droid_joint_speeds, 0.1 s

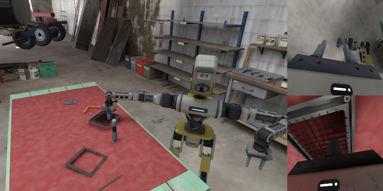R joints 116 134 -97 71 -107 93 122, 4 -713 50, 8 0 -100, 9 100 1, 0. L joints 84 89 -80 132 -88 93 42, 300 340 132, 0 0 -100, 0 -100 0, 56. Torso joints 331. Base. Camera 1256 -15 894, -87 -27 -40, -31 95 3

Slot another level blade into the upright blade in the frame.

[-0.02, -0.01, -0.04, 0.03, -0.04, -0.01, 0.05, 1.00, 0.00, 0.00, 0.00, 0.00, 0.00, 0.00, 0.00, 0.49, 0.000, 0.000, 0.000, 0.00]
